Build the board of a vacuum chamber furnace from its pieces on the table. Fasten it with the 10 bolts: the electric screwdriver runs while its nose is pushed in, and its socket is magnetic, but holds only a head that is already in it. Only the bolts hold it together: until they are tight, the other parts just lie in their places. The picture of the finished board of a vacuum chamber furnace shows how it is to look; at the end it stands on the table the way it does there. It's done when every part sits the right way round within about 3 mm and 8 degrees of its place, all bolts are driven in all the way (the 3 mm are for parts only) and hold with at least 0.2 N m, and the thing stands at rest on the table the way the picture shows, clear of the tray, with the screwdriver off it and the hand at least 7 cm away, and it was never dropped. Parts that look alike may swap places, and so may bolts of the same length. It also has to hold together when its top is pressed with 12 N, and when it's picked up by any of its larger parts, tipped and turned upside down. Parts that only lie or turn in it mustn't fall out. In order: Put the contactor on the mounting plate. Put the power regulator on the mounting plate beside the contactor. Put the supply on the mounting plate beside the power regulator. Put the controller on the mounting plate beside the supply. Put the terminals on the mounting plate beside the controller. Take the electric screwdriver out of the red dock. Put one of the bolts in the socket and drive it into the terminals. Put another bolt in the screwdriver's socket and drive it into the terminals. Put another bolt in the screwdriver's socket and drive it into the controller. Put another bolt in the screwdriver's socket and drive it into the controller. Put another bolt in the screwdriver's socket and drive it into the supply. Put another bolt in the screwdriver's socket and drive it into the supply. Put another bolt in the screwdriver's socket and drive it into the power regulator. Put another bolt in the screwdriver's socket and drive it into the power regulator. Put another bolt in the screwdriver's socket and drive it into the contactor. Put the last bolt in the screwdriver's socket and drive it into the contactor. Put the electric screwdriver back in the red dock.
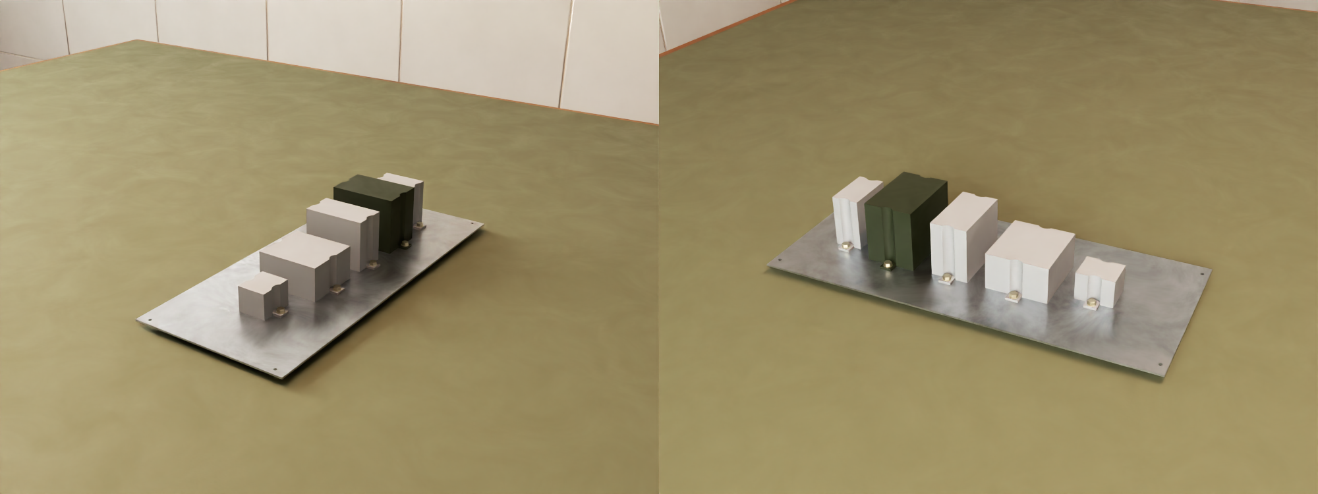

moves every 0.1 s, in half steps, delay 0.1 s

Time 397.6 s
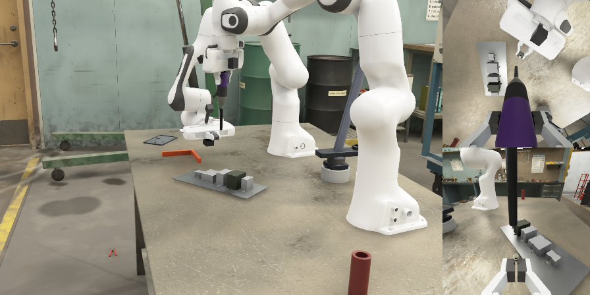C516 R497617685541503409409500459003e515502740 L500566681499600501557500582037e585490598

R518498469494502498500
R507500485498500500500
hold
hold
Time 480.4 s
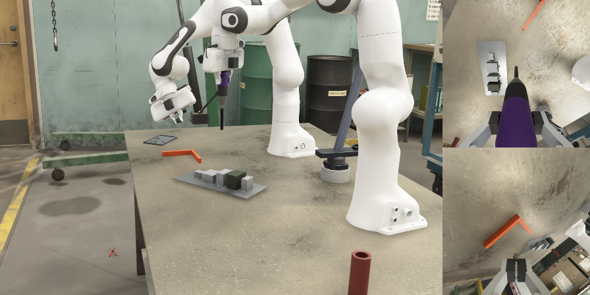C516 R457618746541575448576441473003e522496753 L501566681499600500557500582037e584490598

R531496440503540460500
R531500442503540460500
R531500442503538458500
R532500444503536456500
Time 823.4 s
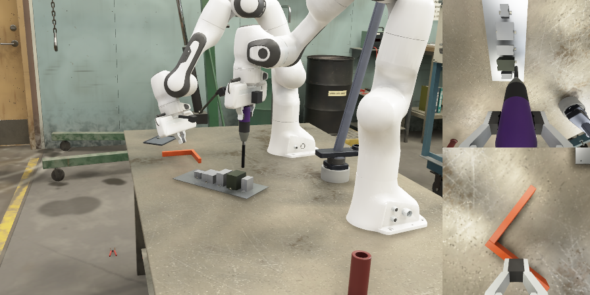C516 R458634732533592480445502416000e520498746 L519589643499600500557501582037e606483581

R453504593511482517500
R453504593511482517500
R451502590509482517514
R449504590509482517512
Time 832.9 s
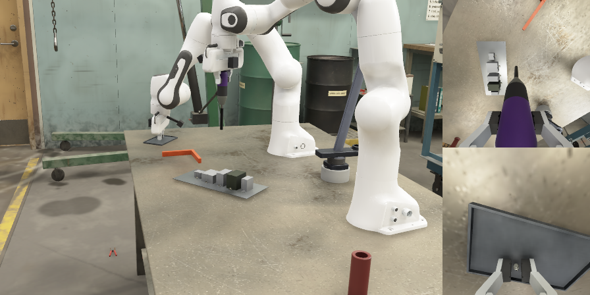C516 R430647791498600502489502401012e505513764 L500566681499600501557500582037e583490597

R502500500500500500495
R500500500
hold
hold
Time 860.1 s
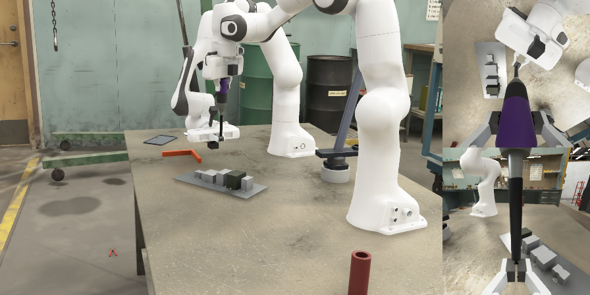C516 R500617681541500409409500459003e512504749 L500572681499600501557500582037e582491598

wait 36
R500500500500500500506
hold
hold
R500498500
hold
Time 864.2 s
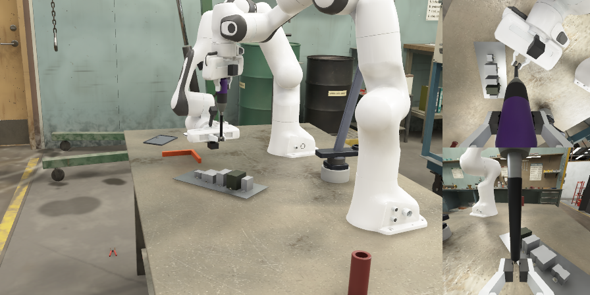C516 R500617681541500409409500459007e512504749 L500572681499600501557500582037e582491598

R497498508 L500490500
R493498517 L500480500
R488500525 L500470500
R490500525 L500470500
R495500516 L500478500
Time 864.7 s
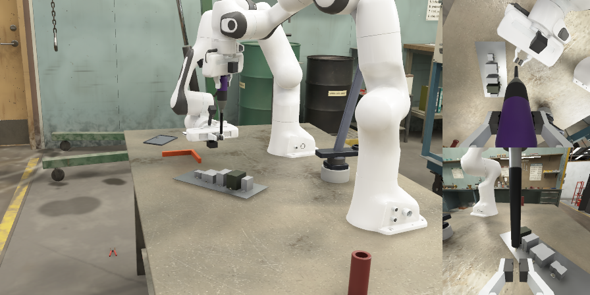C516 R498617685541500409409500459007e512504751 L500568681499600501557500582037e583490597

R498500506
hold
R500502500
hold
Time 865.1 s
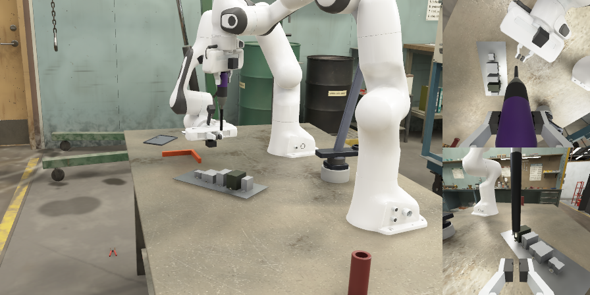C516 R497617686541500409409500459007e512504751 L500566681499600501557500582037e584490597

hold
hold
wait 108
L500496496
R496504500504500500500 L506492478
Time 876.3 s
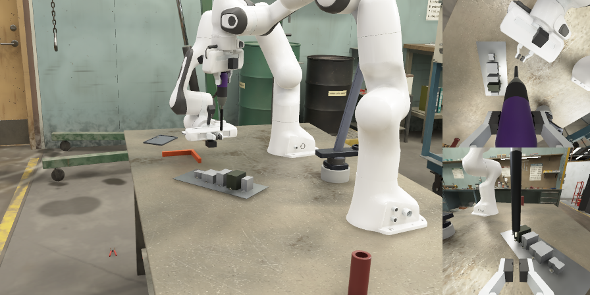C516 R498617686541500409409500459007e512504751 L501566680499600501557500582037e584490597

R494508494508500503493 L513488457
R498512476515500507500 L521482437
R504518450525500512500 L526480422
R506518420535500517500 L527480412
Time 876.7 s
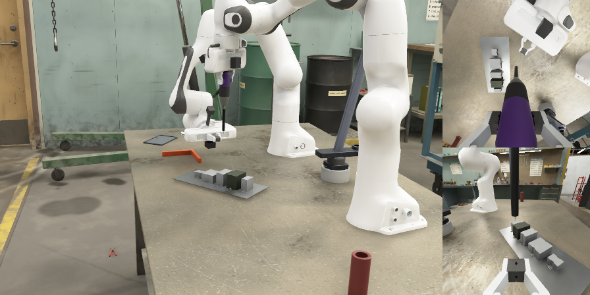C516 R497619683541509409409500459000e514502747 L504564670499600501557500582037e593486590

R508516402541500517500 L529484408
R508516398545498520500 L531492406
R508518400545498520500 L531502408
R508518398545500520500 L529516412
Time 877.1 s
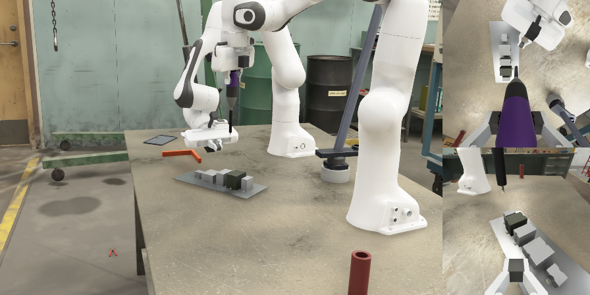C516 R498624662539540417409501458000e524497734 L510562650499600501557500582037e607483580

R508520402543500519500 L525528418
R507520414535500519500 L524542426
R505520432527500516500 L523556434
R503518458517500509500 L519568441
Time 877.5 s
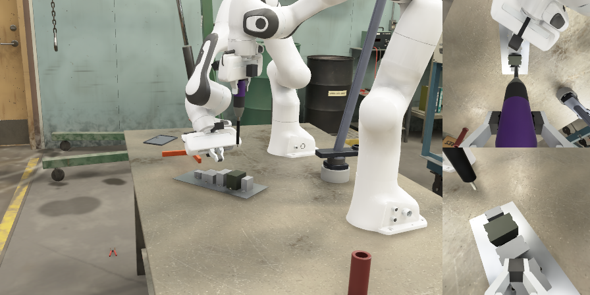C516 R500628643534565432410502457000e526499723 L516570633499600501558500582037e616483575

R502514480510502505500 L512574451
R500508494 L509578465498500500500
L506574478
L505566488
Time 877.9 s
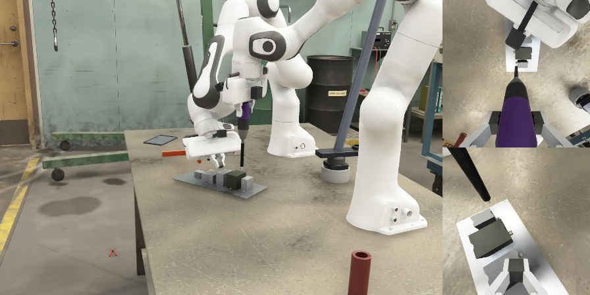C516 R500630639531571436409502458000e526500721 L518589623499600500557500582037e613483576

L502550494
L502534498
L500520500
hold
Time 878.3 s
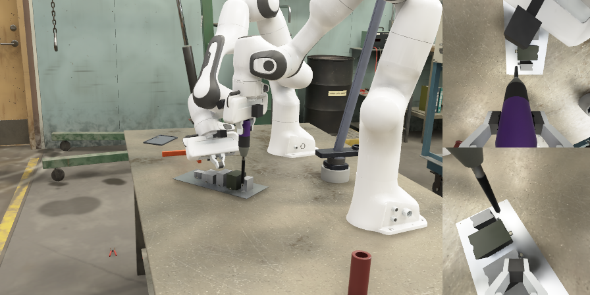C516 R500630639531571436409502458000e526500721 L519597622499600500557500582037e609483578

L500500502
hold
hold
hold
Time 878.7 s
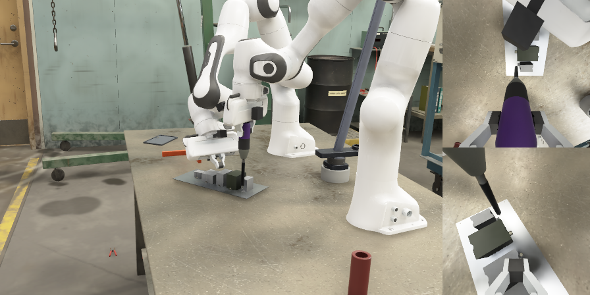C516 R500630639531571436409502458000e526500721 L519598623499600500557500582037e608483578

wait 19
L502500504
L505502508
L505504510
L503506508
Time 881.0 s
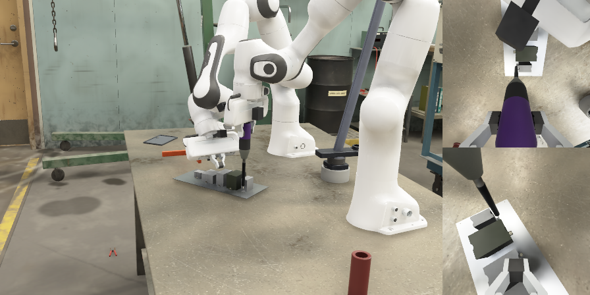C516 R500630639531571436409502458000e526500721 L519598624499600500557500582037e608483578

L502506504
L500506502
L500506500
L500506500
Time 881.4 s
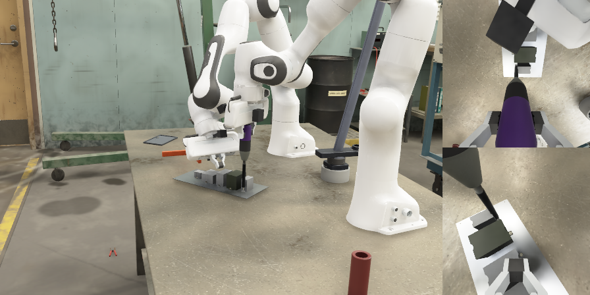C516 R500630639531571436409502458000e526500721 L519600625499600500557501582037e607483579

L500506500
L500506498
L500506498
L500504498
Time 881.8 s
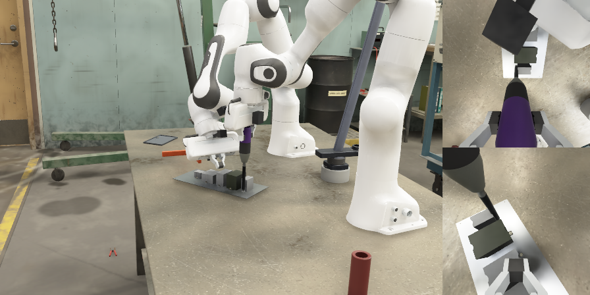C516 R500630639531571436409502458000e526500721 L519602624499600500557500582037e605483580

L500504500
L502504500
hold
hold
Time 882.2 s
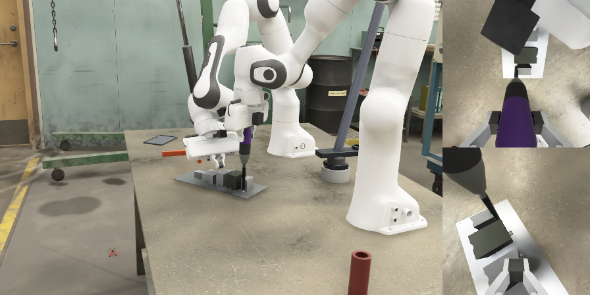C516 R500630639531571436409502458000e526500721 L519602624499600500557500582037e605483580

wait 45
R498504500 L500506498
R498508500 L500508500
R498510500 L502508500
R498508500 L502508498
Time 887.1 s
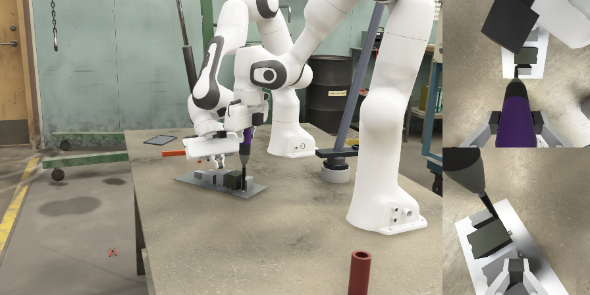C516 R500632639531571436409502458000e525501720 L519603624499600500557500582037e605483580

R500506500 L502508498
R500506500
R500504498 L502508500
R500504498
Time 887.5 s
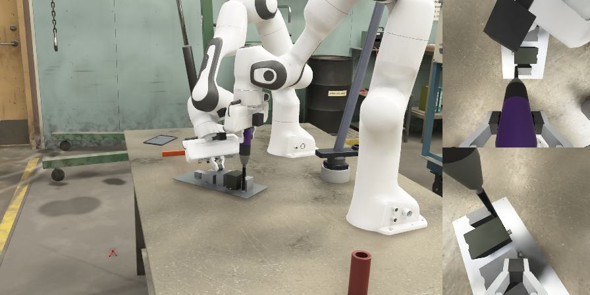C516 R499633639531571436409502458000e524502720 L519603624499600500557500582037e605483580

R502504498
R502506500 L502508498
hold
hold
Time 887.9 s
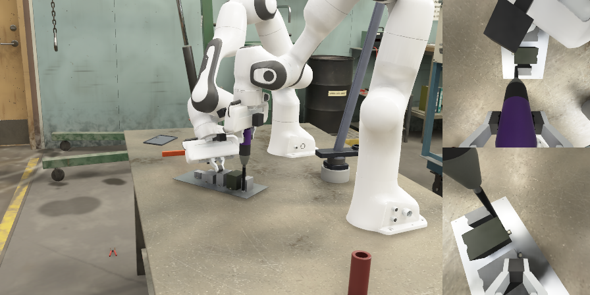C516 R500633639531571436409502458000e524502720 L519603624499600501557500582037e604483580

R500506500 L502508498
hold
L502508500
hold
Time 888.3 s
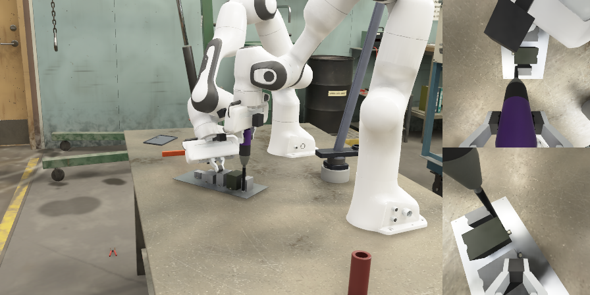C516 R500633639531571436409502458000e524502720 L519603624499600501557500582037e604483580

hold
L500508498
hold
L502508498
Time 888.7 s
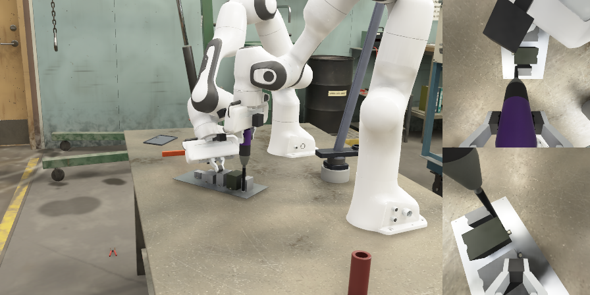C516 R500633639531571436409502458000e524502720 L519604624499600501557500582037e604483580

hold
L502508500
hold
hold
